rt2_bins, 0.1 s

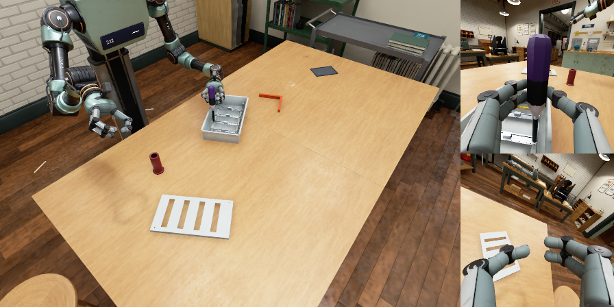R 701 -400 365, 92 -14 -36, 6 -87 49, 20, tips 0 -19 129, 12 18 131, -12 18 131. L 561 121 141, 61 -79 -4, -79 -61 -1, 24, tips 0 21 145, 12 -21 147, -12 -21 146. Base. Camera 1319 -622 877, -46 52 -72, 76 65 -1

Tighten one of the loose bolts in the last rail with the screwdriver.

0 128 128 128 128 128 128 216 128 128 128 128 128 128 128 128 128 128 128 128 128 128 128 236 128 128 128 128 128 128 128 128 128 128 128 128
